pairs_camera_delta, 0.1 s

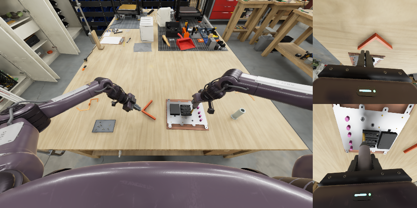R 260 -15 677, -5 23 97, -99 11 -8, 36. L -120 34 726, 56 47 68, 0 -82 57, 3. Base. Head 0 55. Camera 720, 0 -57 -82

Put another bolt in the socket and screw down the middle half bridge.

R: position x=+0 y=-16 z=-22 rotation rx=+0.0 ry=+0.3 rz=-0.1 grip=-36 | L: position x=+1 y=+0 z=+0 grip=-3 | base forward=+0 left=+0 turn_left=+0.0
